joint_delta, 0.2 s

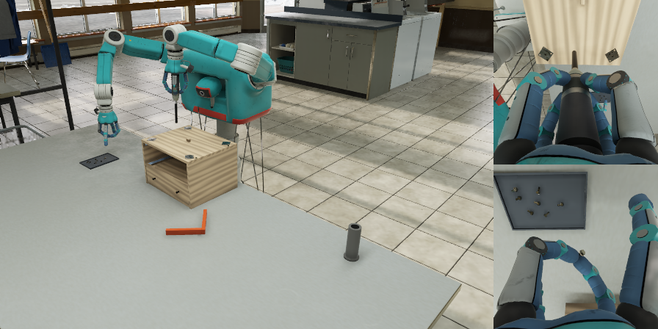R joints 103 54 -121 95 -70 52 95, 489 -268 871, 0 0 -100, -68 73 0, 0, tips 0 -5 111, 75 0 122, 0 6 111, -78 0 121. L joints 104 52 -65 102 -67 97 119, 405 119 1141, 2 -7 -100, 74 67 -4, 22, tips 0 16 122, 17 0 122, 0 -20 122, -19 0 122. Torso joints 430. Base. Camera 1450 1383 1588, -68 -59 -43, -65 76 0

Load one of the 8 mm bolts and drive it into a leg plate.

R531482469509527483757500t500503497i500500499m500494495r500500500 L503436498458478486450485t500476483i464500472m500535475r536500473 B500500500
